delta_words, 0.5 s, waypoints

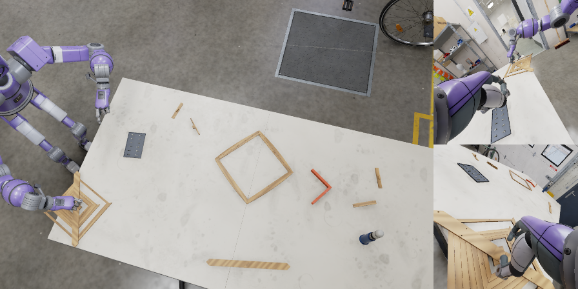R -771 1646 402, -2 100 0, 99 2 14, 22, tips 17 21 106, 17 72 107, 6 43 75, -10 40 66. L -628 1526 851, -1 98 -21, 5 21 98, 0, tips 32 -78 95, 29 -110 122, 6 -40 64, -10 -38 59. Base. Camera 1689, -3 92 40, 100 3 0

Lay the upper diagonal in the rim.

R left 1 down 27 away 1 tipaway 0 open 1t500500500i500500500m500500500r500500500 Lt500500501i500501500m500500500r500500500
